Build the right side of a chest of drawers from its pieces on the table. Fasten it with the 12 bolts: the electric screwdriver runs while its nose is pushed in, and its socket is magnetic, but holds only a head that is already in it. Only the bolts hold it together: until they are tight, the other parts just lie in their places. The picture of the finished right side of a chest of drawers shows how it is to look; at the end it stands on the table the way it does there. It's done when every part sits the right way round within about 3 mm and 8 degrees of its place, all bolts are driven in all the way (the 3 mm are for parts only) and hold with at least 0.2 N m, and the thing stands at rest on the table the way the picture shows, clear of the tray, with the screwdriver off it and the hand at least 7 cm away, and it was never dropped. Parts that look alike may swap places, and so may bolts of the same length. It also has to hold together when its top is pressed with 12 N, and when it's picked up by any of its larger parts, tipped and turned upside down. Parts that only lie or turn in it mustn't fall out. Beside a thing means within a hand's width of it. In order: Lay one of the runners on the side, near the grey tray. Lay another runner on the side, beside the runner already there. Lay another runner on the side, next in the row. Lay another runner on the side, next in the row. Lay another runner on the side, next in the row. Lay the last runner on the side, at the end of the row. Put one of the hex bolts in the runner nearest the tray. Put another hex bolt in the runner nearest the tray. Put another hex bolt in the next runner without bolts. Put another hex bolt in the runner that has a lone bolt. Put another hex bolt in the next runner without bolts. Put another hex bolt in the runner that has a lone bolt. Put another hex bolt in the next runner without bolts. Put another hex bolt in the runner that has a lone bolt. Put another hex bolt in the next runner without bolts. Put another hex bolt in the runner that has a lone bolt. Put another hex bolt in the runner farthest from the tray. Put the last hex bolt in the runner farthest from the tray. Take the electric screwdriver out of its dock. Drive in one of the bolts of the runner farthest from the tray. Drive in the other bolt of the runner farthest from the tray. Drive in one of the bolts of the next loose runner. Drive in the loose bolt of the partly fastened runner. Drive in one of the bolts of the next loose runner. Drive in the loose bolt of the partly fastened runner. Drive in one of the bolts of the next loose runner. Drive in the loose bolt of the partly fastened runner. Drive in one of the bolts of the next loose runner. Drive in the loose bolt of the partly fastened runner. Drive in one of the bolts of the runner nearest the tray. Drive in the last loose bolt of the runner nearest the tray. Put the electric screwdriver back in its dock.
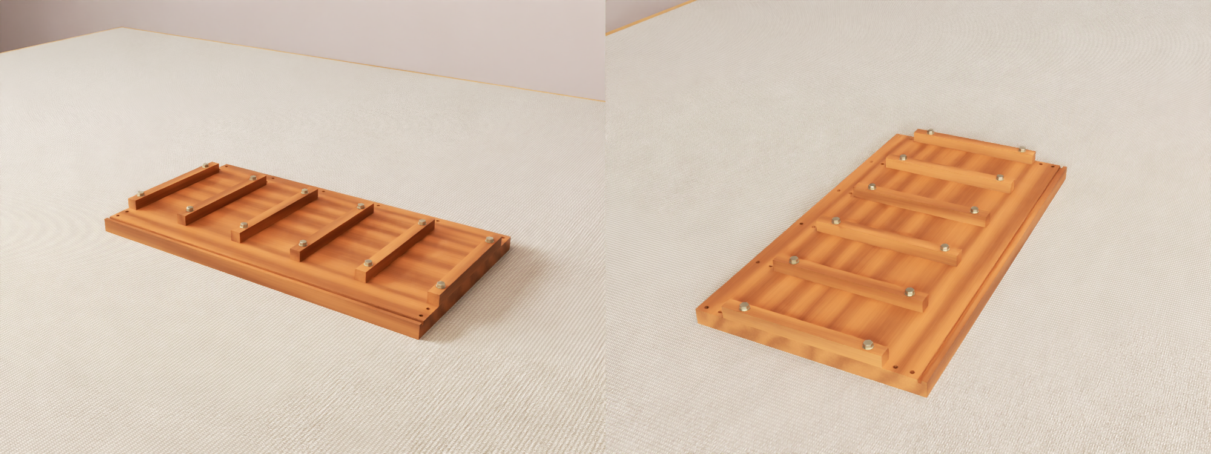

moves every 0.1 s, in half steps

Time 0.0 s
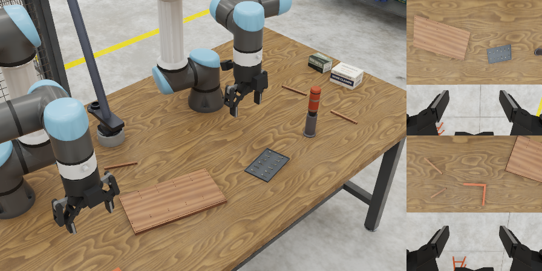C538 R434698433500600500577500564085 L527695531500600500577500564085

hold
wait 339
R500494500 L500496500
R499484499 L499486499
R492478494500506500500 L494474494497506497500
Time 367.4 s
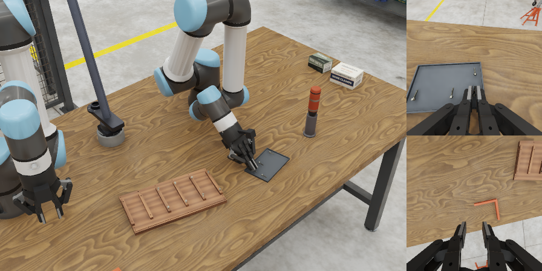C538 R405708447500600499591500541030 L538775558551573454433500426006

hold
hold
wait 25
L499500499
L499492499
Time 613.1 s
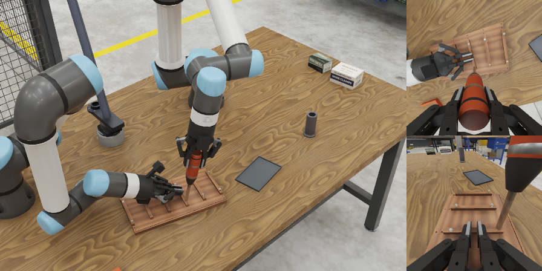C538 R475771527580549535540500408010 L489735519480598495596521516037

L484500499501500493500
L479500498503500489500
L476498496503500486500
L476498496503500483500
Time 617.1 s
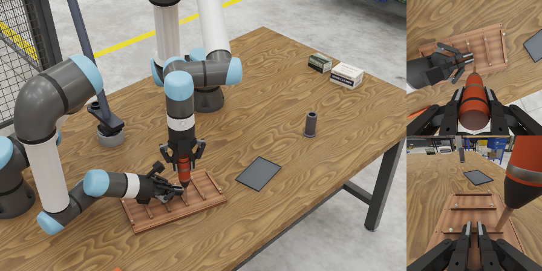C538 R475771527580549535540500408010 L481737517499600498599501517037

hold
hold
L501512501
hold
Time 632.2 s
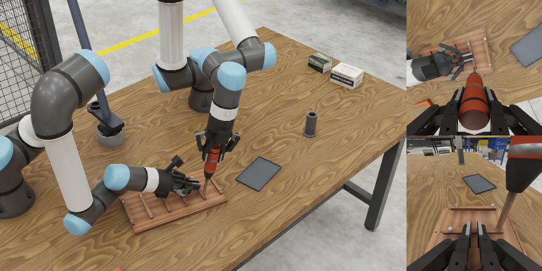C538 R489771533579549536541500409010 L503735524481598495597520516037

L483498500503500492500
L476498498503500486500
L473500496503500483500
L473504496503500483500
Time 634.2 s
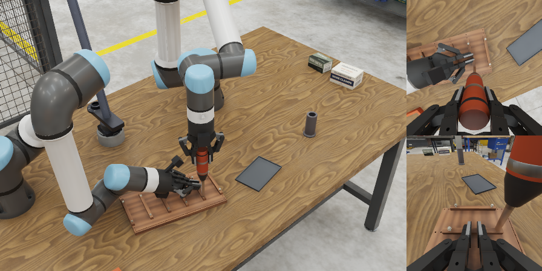C538 R489771533580549535541500409010 L495736523500600498599501517037

L500512500
hold
hold
L501512501
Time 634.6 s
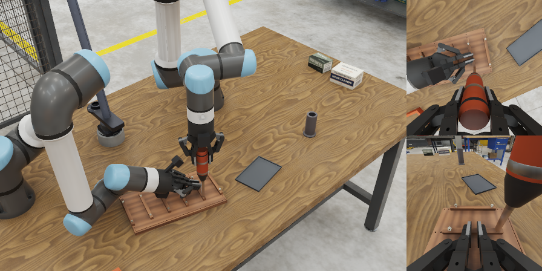C538 R489771533580549535541500409010 L495736523500600498599501517037

hold
L501512501500500500500
hold
L501512501
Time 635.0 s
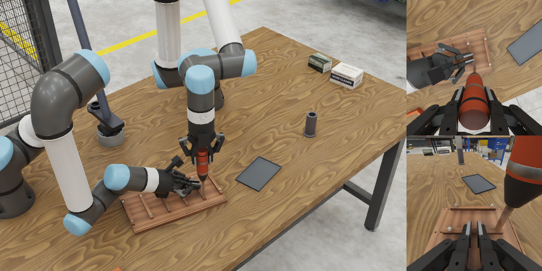C538 R489771533580549535541500409010 L495736523499600498599501517037

hold
L501512501
L501514501
hold
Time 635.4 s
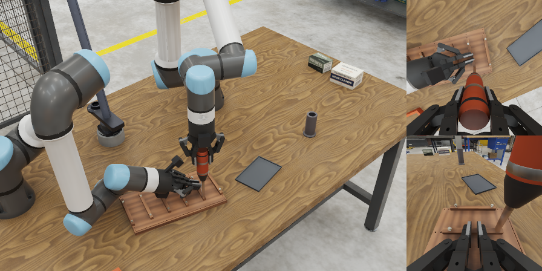C538 R489771533580549535541500409010 L495736523499600498599501517037

L500514503
hold
hold
hold
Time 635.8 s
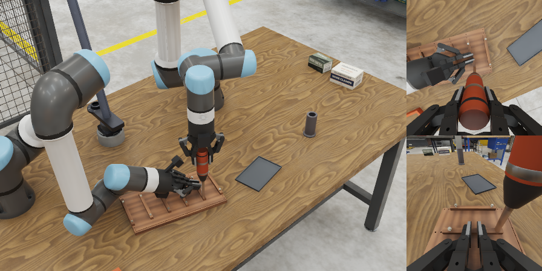C538 R489771533580549535541500409010 L495737523499600498599501517037

hold
hold
hold
hold
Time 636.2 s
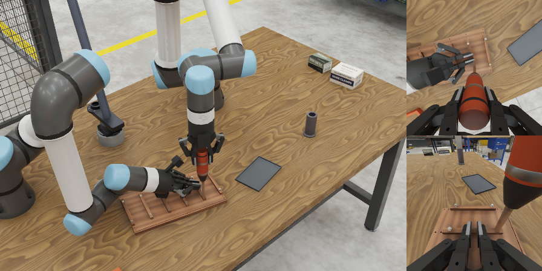C538 R489771533580549535541500409010 L495737523499600498599501517037

hold
hold
hold
hold
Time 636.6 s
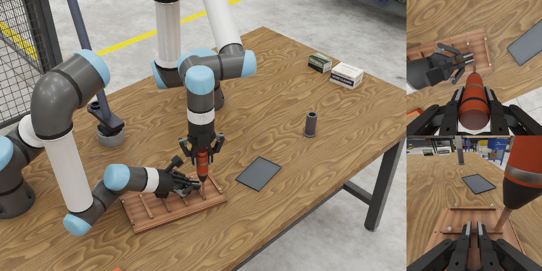C538 R489771533580549535541500409010 L495737523499600498599501517037

hold
hold
hold
hold
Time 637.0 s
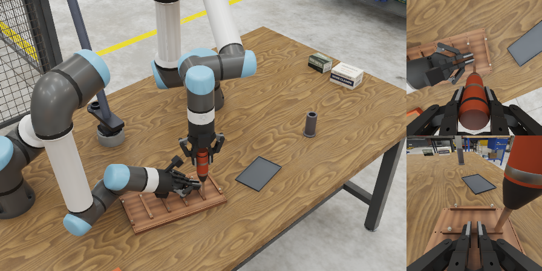C538 R489771533580549535541500409010 L495737523499600498598501517037

hold
hold
hold
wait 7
L500502500
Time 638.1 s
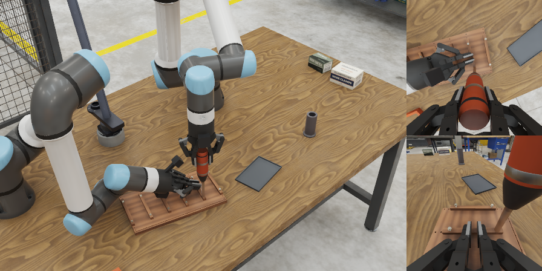C538 R489771533579549535541500409010 L495737523499600498599501517037

L500492500
L500480503
L503468506
L513462521500500506500
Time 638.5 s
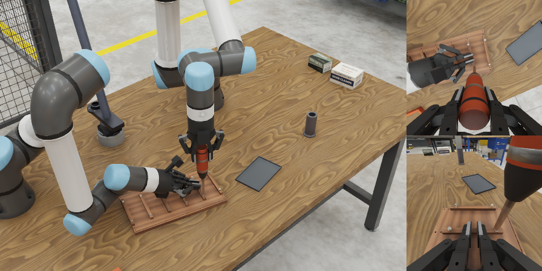C538 R489771533580549535541500409010 L495733524500600498599501517037

L524474541499500510500
L529486558497500514500
L529490569499500516500
L508490565497500517500
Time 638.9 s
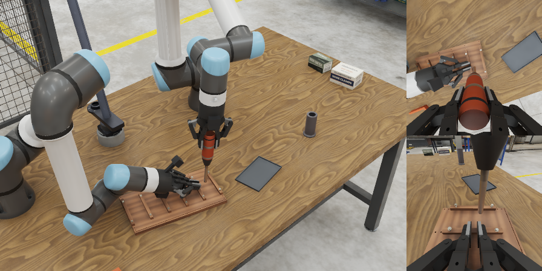C538 R489771533580549535541500409010 L501729536490599496598511516037

L481492552497500517500
L472494534500500514500
L477494520501500510500
L486494508
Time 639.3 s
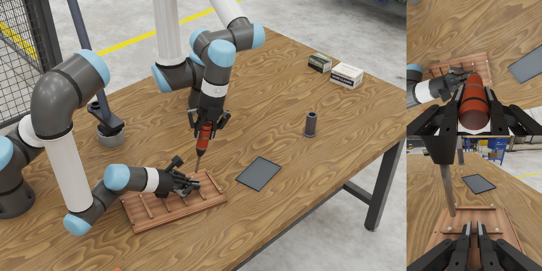C538 R489771533580549535541500409010 L497728544480598495596521516037

L494496503
hold
L500498500
hold
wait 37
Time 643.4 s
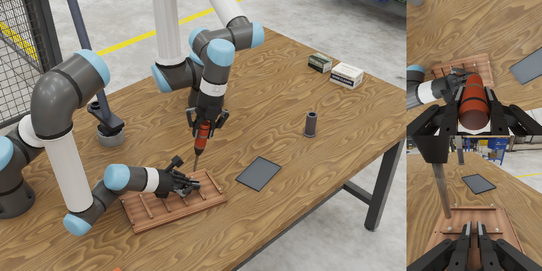C538 R489771533580549535541500409010 L496728545479598495596521516037

L499502501
L497508503
L494516503
L494524503
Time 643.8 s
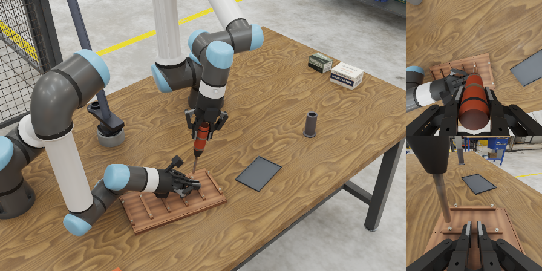C538 R489771533580549535541500409010 L495731545479598495596521516037

L494524503
L499518501
L499512501
L500506500
